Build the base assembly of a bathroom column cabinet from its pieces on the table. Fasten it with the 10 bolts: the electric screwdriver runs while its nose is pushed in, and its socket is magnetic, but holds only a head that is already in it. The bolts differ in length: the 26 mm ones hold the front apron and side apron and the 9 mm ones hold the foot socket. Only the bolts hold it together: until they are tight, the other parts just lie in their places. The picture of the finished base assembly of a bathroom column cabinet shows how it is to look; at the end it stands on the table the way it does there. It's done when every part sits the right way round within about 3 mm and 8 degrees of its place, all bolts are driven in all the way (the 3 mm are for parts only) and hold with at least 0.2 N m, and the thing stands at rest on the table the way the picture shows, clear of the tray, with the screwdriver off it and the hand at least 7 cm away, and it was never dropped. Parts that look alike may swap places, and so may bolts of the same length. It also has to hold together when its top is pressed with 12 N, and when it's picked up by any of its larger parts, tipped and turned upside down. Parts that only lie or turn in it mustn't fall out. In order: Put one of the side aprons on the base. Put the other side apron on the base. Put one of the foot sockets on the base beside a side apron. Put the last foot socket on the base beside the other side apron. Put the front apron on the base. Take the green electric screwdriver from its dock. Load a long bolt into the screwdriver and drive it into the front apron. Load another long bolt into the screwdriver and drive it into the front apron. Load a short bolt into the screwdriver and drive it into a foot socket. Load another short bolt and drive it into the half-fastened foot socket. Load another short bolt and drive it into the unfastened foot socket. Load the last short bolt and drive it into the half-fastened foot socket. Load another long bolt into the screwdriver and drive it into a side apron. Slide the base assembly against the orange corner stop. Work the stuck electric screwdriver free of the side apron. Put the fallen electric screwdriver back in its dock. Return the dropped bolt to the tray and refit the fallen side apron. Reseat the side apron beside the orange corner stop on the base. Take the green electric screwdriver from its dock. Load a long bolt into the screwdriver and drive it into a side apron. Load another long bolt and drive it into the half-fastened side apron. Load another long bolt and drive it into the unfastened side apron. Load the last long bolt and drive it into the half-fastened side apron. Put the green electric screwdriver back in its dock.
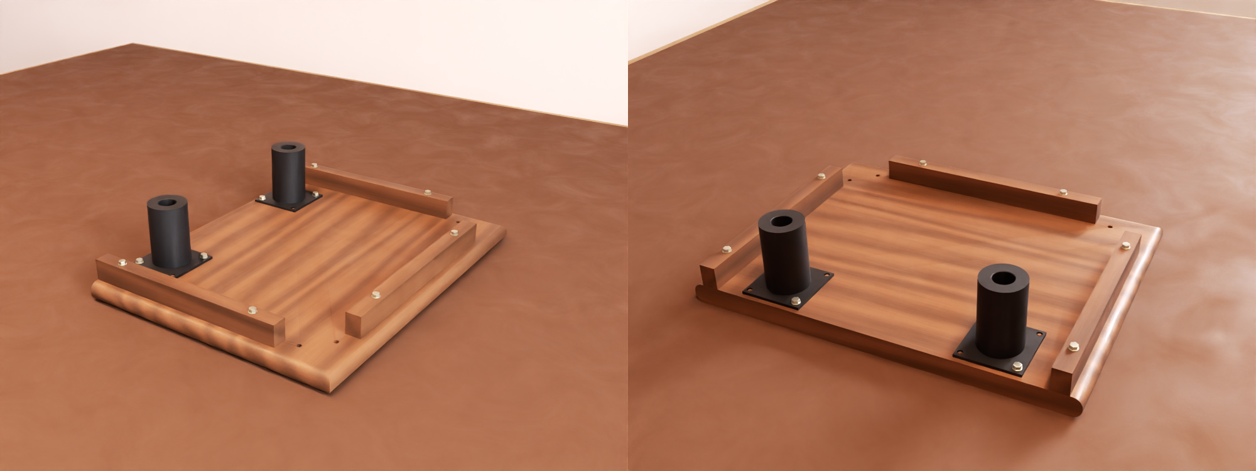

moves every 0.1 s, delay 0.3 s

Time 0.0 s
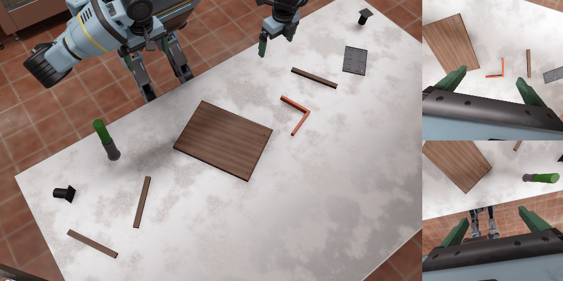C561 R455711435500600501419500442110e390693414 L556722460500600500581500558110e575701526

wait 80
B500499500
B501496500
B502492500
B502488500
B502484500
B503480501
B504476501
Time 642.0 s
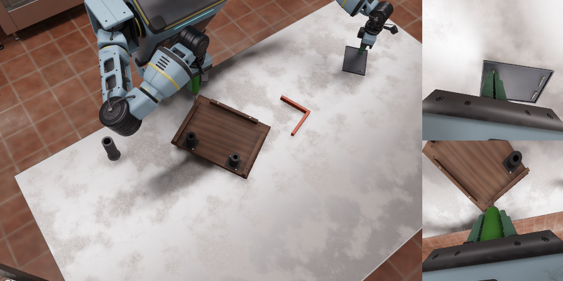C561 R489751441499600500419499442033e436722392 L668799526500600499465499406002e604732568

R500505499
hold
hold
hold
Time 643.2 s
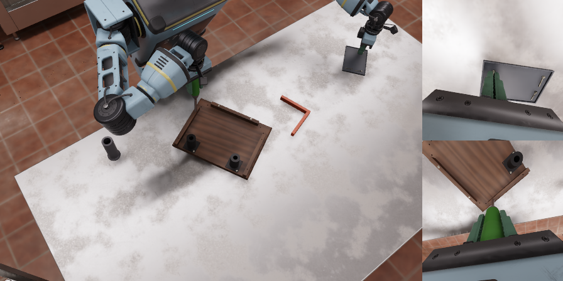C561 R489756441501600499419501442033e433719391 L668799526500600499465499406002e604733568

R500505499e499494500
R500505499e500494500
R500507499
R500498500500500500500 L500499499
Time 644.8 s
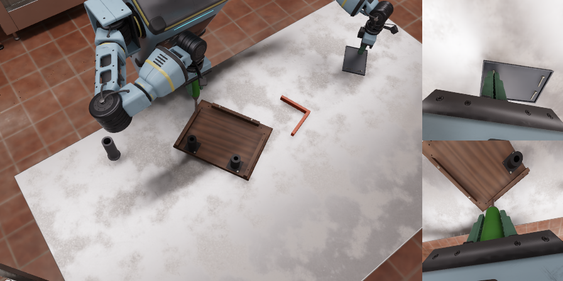C561 R489757441502600498419501442033e432715391 L668799526500600499465499406002e604733568

hold
R500504499
hold
hold
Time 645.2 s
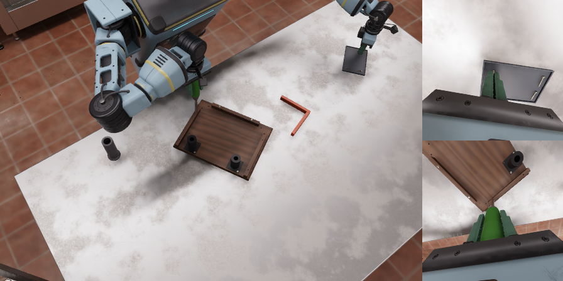C561 R489757441502600499419501442033e432715391 L668799526499600499465499406002e604733568

R500504499
hold
hold
Re508523501
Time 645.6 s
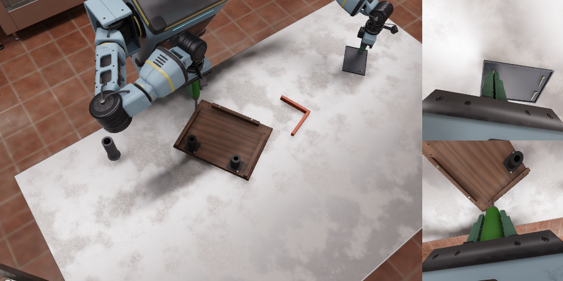C561 R489757441502600499419501442033e431715391 L668799526499600499465499406002e604733568

R500497499e507514501
R500477500e501474501
R499463500e497452503
R499472501500500501500 Le500502501
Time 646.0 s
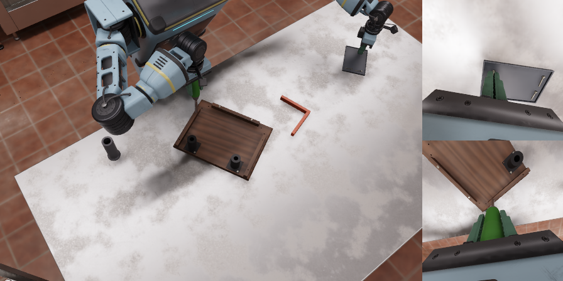C561 R489756441502600499419501442033e433719391 L668799526499600499465499406002e604733568

Re498486501
hold
R502493499
hold
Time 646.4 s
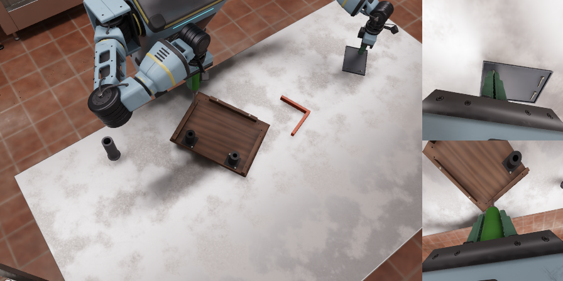C561 R489748441497600503419499442033e432708391 L668799526499600500465499406002e604733568

hold
hold
hold
hold
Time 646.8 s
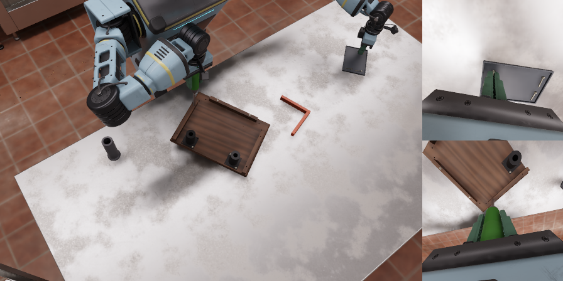C561 R489747441497600503419499442033e432707392 L668799526499600499465499406002e604733568

hold
hold
hold
hold
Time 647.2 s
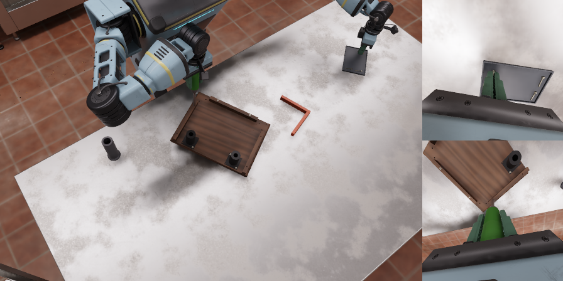C561 R489747441498600503419499442033e432707392 L668799526499600499465499406002e604733568

hold
hold
hold
hold
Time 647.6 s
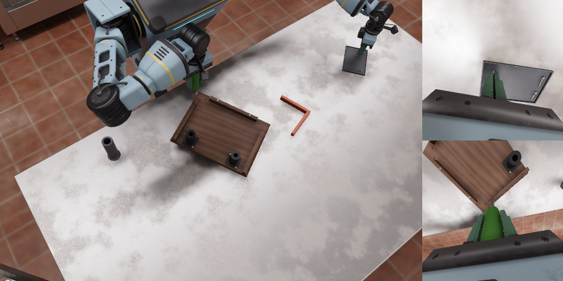C561 R489747441498600502419499442033e432707392 L668799526499600499465499406002e604733568

hold
R501498499
R500501499
R500505499
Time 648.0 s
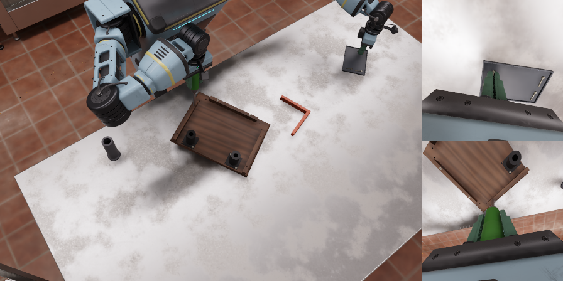C561 R489747441498600502419500442033e432707392 L668799526499600499465499406002e604733568

R501506499
R501506500
R502506500
R501504499
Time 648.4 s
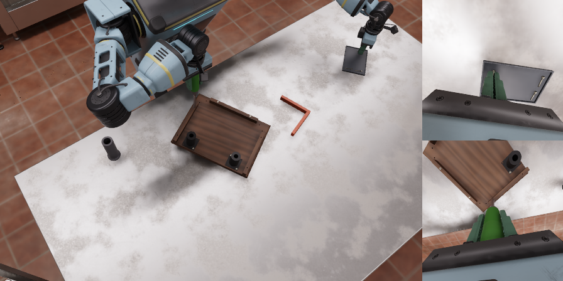C561 R489750441499600501419500442033e432709391 L668799526499600499465499406002e604733568

R501501499
hold
hold
hold
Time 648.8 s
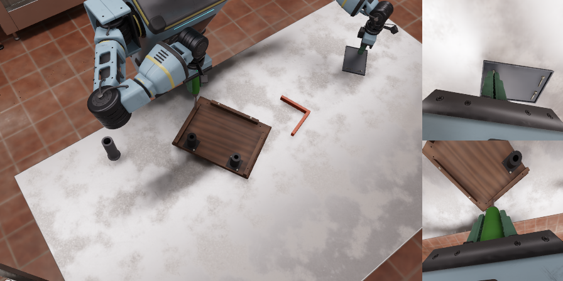C561 R489753441500600500419500442033e432710391 L668799526499600499465499406002e604733568

hold
R500499499
R501501499
R501502499
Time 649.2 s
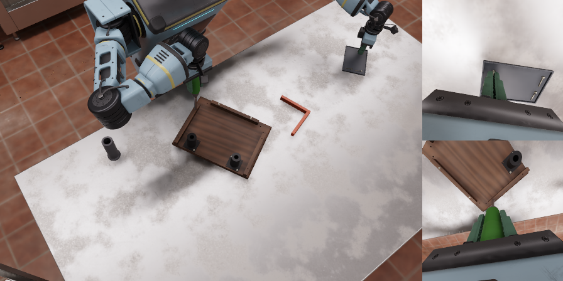C561 R489753441500600500419500442033e432710391 L668799526499600499465499406002e604733568

R500503499
R500504499
R501504500
R501504500
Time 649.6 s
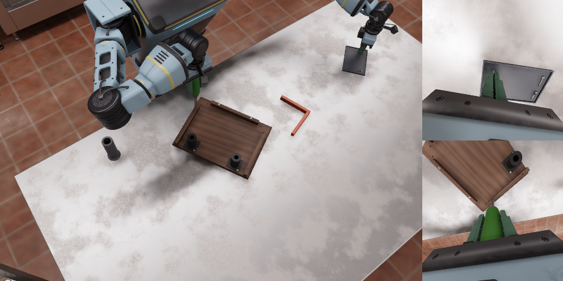C561 R489754441500600500419500442033e432711391 L668799526499600499465499406002e604733568

R501504499
R501504499
R501505499
R501505499
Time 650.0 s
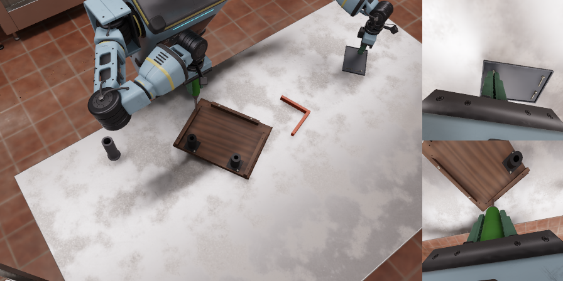C561 R489756441502600499419501442033e431712391 L668799526499600499465499406002e604733568

R501499500500500500500
R501499499500500501500
R501500499
hold
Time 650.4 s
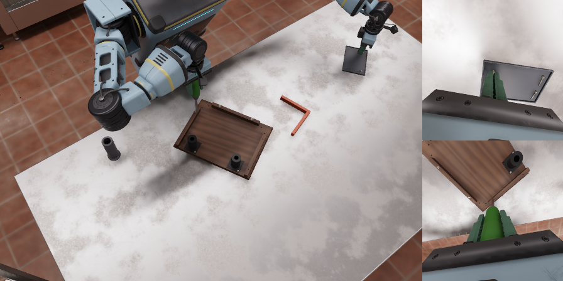C561 R489756441503600499419501442033e431713391 L668799526500600499465499406002e604733568

hold
hold
hold
hold
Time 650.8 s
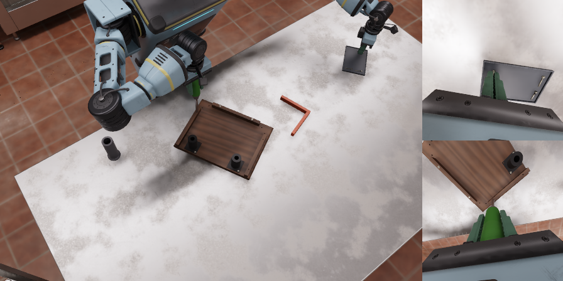C561 R490757441503600499419501442033e431713391 L668799526499600499465499406002e604733568

R500501499500500503500
R500503499
R500505499
R500505499
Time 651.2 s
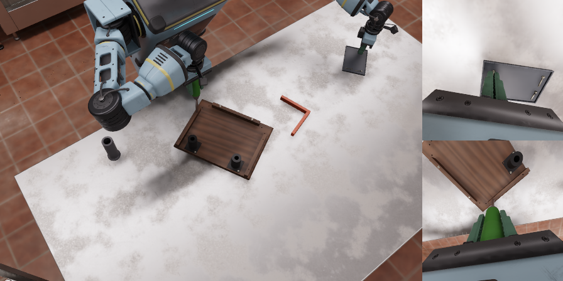C561 R490757441503600499419501442033e431713391 L668799526499600499465499406002e604733568

hold
R500504499
hold
R499504499
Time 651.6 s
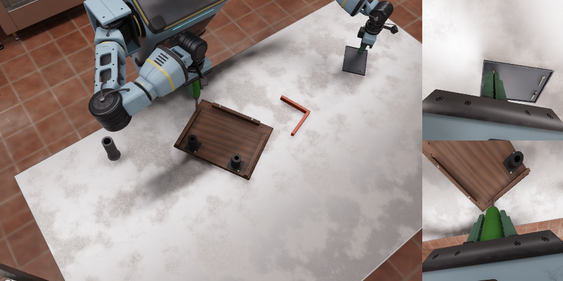C561 R490757441502600499419501441033e432713391 L668799526500600499465499406002e604733568

hold
R500504499
hold
hold
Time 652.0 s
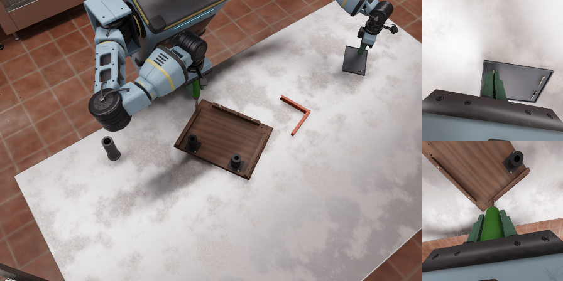C561 R490757441503600499419501442033e431713391 L668799526499600499465499406002e604733568

Re507524500
hold
R500488499e503489501
R501466499e502464502 Le500500500
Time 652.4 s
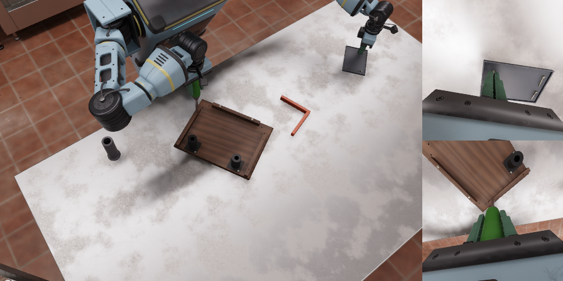C561 R490757441502600499419501442033e432717391 L668799526500600499465499406002e604733568

R501467500
R501482501
R501493500
hold
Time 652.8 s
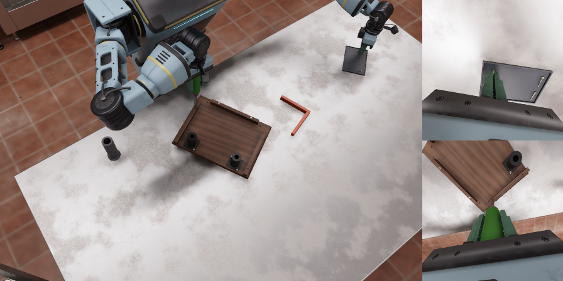C561 R490748441496600502419498442033e434710391 L668799526499600500465499406002e604733567

hold
hold
hold
hold
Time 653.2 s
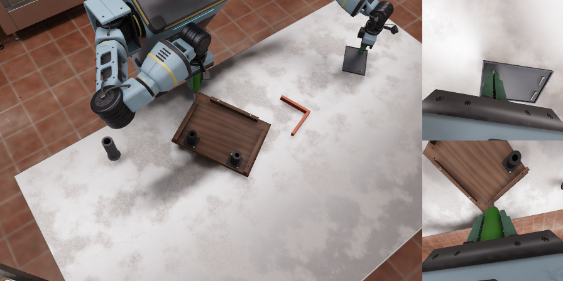C561 R490748441497600502419499442033e434710392 L668799526499600499465499406002e604733567

hold
hold
hold
hold
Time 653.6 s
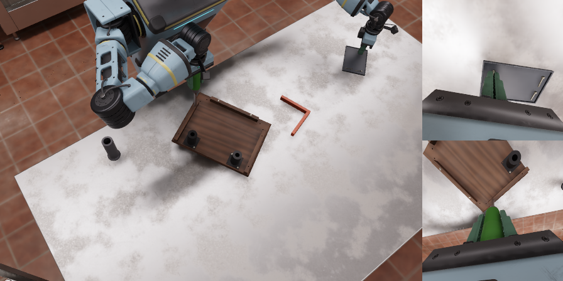C561 R490748441497600502419499442033e434710392 L668799526499600499465499406002e604733567

hold
hold
hold
hold
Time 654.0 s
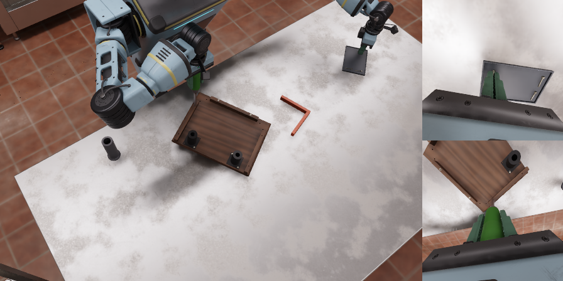C561 R490748441497600502419499442033e434710392 L668799526499600499465499406002e604733567

hold
hold
hold
hold
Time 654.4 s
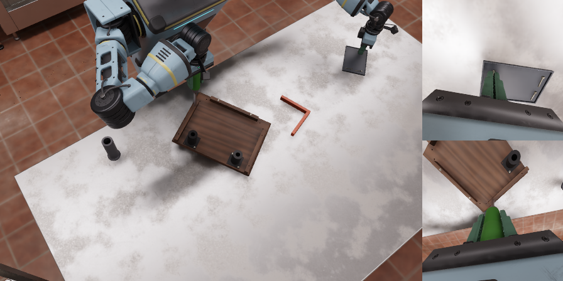C561 R490748441497600502419499442033e434710392 L668799526499600499465499406002e604733567

hold
R501499499
R501502499
R500505500
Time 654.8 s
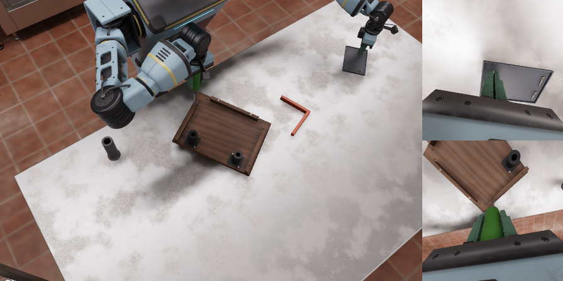C561 R490748441498600502419499442033e434710392 L668799526499600499465499406002e604733567

R500507500
R500506500
R500505499
R500503499
